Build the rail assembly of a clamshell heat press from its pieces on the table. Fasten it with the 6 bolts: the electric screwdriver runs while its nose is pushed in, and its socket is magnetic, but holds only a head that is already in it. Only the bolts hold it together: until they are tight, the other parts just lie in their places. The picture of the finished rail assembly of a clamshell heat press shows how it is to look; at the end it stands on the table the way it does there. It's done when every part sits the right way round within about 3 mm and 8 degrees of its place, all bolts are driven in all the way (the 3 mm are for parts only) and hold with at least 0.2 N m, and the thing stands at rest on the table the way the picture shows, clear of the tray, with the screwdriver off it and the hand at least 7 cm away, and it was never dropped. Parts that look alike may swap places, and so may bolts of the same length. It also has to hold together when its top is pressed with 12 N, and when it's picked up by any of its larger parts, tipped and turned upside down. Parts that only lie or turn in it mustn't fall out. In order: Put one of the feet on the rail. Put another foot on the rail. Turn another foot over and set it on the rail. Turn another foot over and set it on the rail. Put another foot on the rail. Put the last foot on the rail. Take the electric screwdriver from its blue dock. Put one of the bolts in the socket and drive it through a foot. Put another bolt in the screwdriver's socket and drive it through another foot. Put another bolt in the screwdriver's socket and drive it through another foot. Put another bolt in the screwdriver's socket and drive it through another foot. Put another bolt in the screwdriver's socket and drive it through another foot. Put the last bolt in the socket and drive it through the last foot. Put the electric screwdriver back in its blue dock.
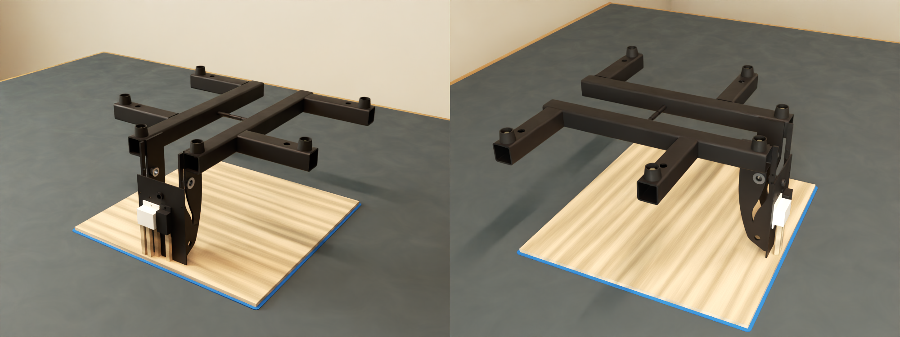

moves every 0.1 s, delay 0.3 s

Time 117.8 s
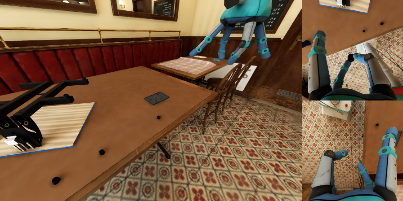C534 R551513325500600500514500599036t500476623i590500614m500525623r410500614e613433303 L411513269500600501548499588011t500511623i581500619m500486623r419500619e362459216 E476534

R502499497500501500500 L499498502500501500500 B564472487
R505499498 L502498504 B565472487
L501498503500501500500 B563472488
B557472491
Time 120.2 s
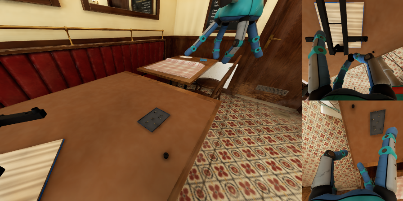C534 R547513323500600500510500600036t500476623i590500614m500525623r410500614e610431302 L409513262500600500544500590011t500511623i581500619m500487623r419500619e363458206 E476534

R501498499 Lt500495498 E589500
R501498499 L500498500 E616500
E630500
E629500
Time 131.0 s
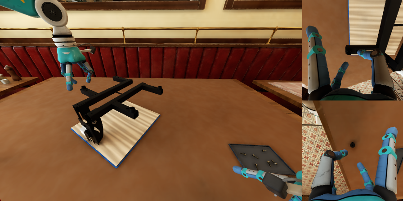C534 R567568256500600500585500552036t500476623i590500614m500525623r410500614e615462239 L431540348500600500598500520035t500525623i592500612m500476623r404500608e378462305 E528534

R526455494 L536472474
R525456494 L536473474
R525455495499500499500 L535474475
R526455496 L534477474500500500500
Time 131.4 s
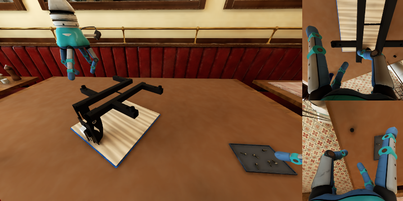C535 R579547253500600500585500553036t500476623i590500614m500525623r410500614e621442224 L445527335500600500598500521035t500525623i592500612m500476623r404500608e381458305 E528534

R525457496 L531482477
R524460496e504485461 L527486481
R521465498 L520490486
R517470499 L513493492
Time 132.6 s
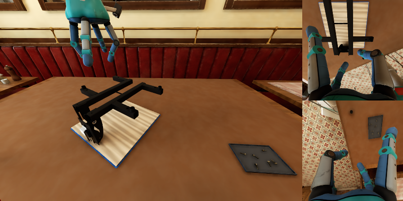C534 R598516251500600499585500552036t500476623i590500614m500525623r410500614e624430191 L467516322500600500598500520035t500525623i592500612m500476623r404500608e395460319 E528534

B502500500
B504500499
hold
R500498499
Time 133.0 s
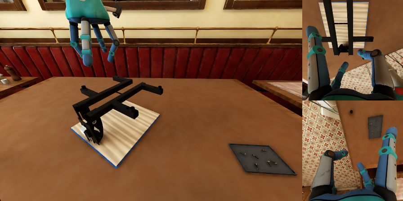C534 R598516251500600499585500552036t500476623i590500614m500525623r410500614e625430192 L467516323500600501598500520035t500525623i592500612m500476623r404500608e395460319 E528534

R499497497500501500500
R499498498
hold
hold
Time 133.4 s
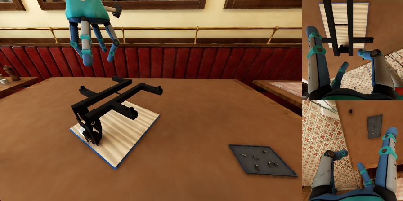C535 R596512256500600499585500553036t500476623i590500614m500525623r410500614e623426198 L464512326500600500598500521035t500525623i592500612m500476623r404500608e392456322 E528534

hold
hold
L500498499
R500498500
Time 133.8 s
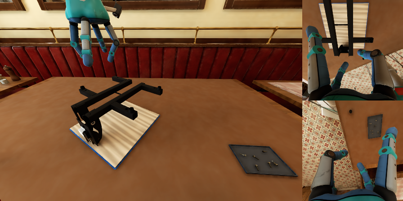C534 R597515251500600499585500552036t500476623i590500614m500525623r410500614e623429192 L465515322500600500598500520035t500525623i592500612m500476623r404500608e393459319 E528534

R500499500 L500499500
hold
hold
hold
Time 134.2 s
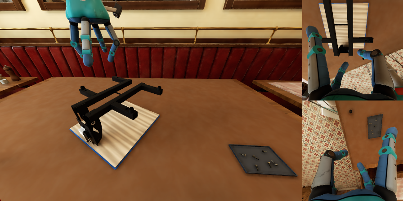C534 R597512252500600499585500553036t500476623i590500614m500525623r410500614e624426194 L465512322500600500598500521035t500525623i592500612m500476623r404500608e392456317 E528534

hold
hold
hold
hold
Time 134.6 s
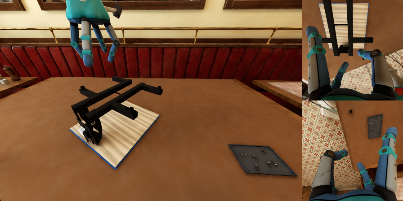C534 R597512252500600499585500553036t500476623i590500614m500525623r410500614e624426194 L465512322500600500598500521035t500525623i592500612m500476623r404500608e392456317 E528534

hold
hold
hold
hold
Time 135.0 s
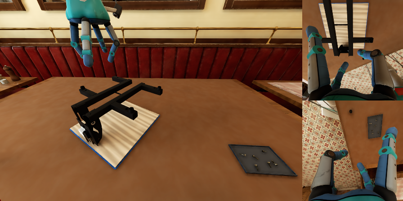C534 R597512252500600499585500553036t500476623i590500614m500525623r410500614e624426194 L465512322500600500598500521035t500525623i592500612m500476623r404500608e392456317 E528534

hold
hold
hold
hold
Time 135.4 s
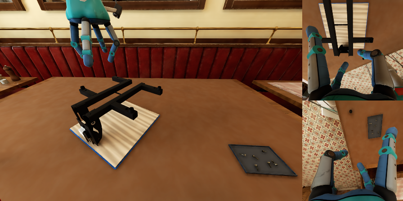C534 R597512252500600499585500553036t500476623i590500614m500525623r410500614e624426194 L465512322500600500598500521035t500525623i592500612m500476623r404500608e392456317 E528534

hold
hold
hold
hold
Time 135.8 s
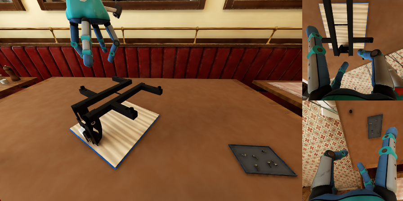C534 R597512252500600499585500553036t500476623i590500614m500525623r410500614e624426194 L465512322500600500598500521035t500525623i592500612m500476623r404500608e392456317 E528534

hold
hold
hold
hold
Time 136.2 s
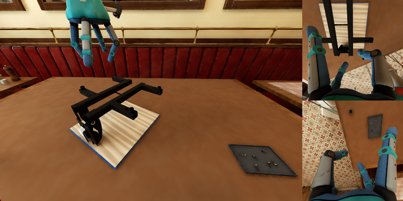C534 R597512252500600499585500553036t500476623i590500614m500525623r410500614e624426194 L465512322500600500598500521035t500525623i592500612m500476623r404500608e392456317 E528534

hold
hold
hold
hold
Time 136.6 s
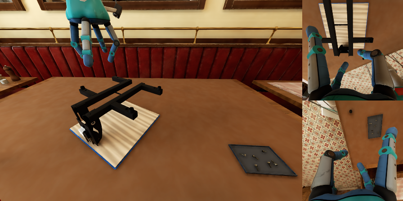C534 R597512252500600499585500553036t500476623i590500614m500525623r410500614e624426194 L465512322500600500598500521035t500525623i592500612m500476623r404500608e392456317 E528534

R498494499
R496489500
R488490501
R479495502
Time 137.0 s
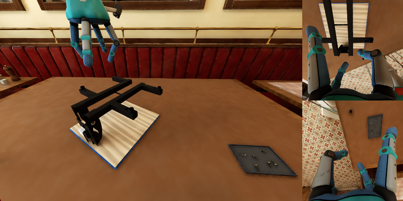C534 R597512252500600499585500553036t500476623i590500614m500525623r410500614e624426194 L465512322500600500598500521035t500525623i592500612m500476623r404500608e392456317 E528534

R473509503
R471524505
R471535505e491504543
R472540504
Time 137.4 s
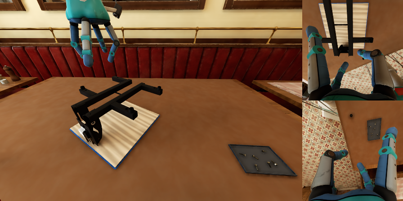C534 R589511253501600499585500553036t500476623i590500614m500525623r410500614e622424199 L465512322500600500598500521035t500525623i592500612m500476623r404500608e392456317 E528534

R473543502
R474544502
R475544503
R476544503e486532543
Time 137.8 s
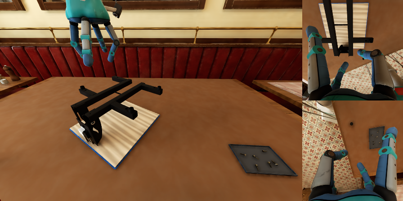C534 R577530255501600499585500552036t500476623i590500614m500525623r410500614e618430218 L466514322500600500598500520035t500525623i592500612m500476623r404500608e394458318 E528534

R477545502
R479546501
R482546501 L500499499
R486544502e489543520
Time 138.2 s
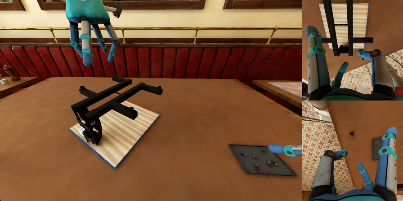C534 R567551256501600499585500552036t500476623i590500614m500525623r410500614e612445237 L466514322500600500598500520035t500525623i592500612m500476623r404500608e393458318 E528534

R490539501
R493532500
R497522500
R499512500
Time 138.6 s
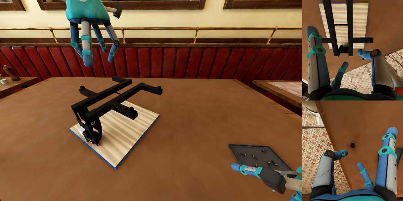C534 R560571257500600499585500552036t500476623i590500614m500525623r410500614e608464246 L466514322500600500598500520035t500525623i592500612m500476623r404500608e393458318 E528534

R500505499
hold
hold
hold
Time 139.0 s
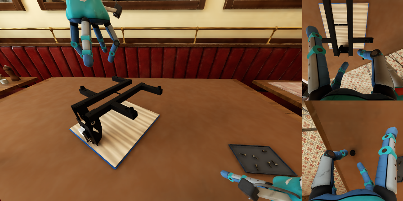C534 R559578257500600499585500552036t500476623i590500614m500525623r410500614e607470247 L466514322500600500598500520035t500525623i592500612m500476623r404500608e393458318 E528534

hold
hold
hold
hold
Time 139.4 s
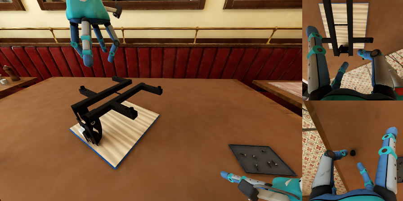C534 R560578257500600499585500552036t500476623i590500614m500525623r410500614e607471247 L466514322500600500598500520035t500525623i592500612m500476623r404500608e394458318 E528534

hold
hold
hold
hold
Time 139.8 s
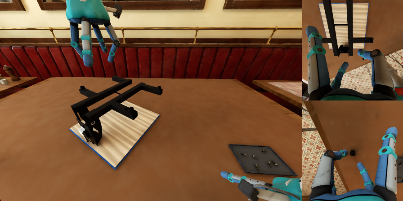C534 R560578257500600499585500552036t500476623i590500614m500525623r410500614e607471247 L466514322500600500598500520035t500525623i592500612m500476623r404500608e394458318 E528534

hold
R500500500
R501505499
R502510499
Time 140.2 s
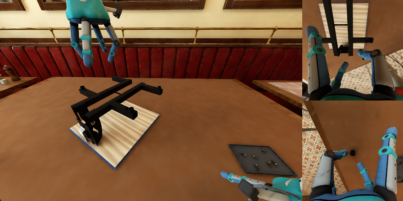C534 R560578257500600499585500552036t500476623i590500614m500525623r410500614e607471247 L466514322500600500598500520035t500525623i592500612m500476623r404500608e394458318 E528534

R502515499501500500500
R502516499e498513500
R501513499
R500508499
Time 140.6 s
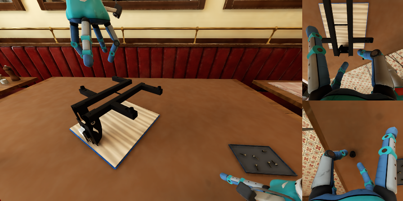C534 R560583257500600500585500552036t500476623i590500614m500525623r410500614e607475247 L466514322500600500598500520035t500525623i592500612m500476623r404500608e394458318 E528534

hold
R500500499
Rt500502499i506500495m500499500r494500495
Rt500506499m500496500
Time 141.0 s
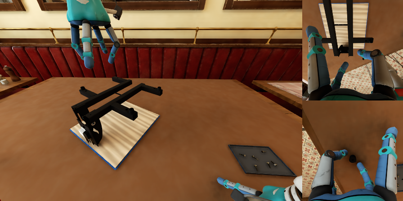C534 R560587257500600500585500553036t500476623i590500614m500525623r410500614e606477248 L465513322500600500598500521035t500525623i592500612m500476623r404500608e392457317 E528534

Rt500505500
Rt500504500m500496500
Rt500504500m500495500
Rt500505500
